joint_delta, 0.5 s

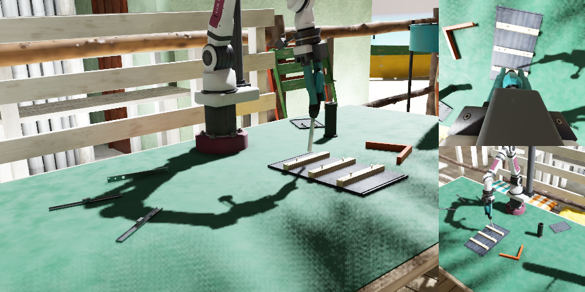R joints -2 13 114 -7 51 -21, 376 34 194, 15 8 -98, 10 -99 -7, 27. Camera 1165 -851 396, -78 56 -26, 60 80 -5

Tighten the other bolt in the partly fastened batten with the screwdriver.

R519381673489312630473
